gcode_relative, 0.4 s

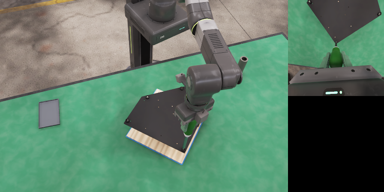R 724 -353 314, 2 -2 -100, 0 100 -2, 36. Camera 996 -699 1057, -49 31 -81, 53 85 0

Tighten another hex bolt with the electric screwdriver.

G91 G1 X-0.9 Y-0.3 Z-7.9 A0.0 B0.0 C0.0 S26.2
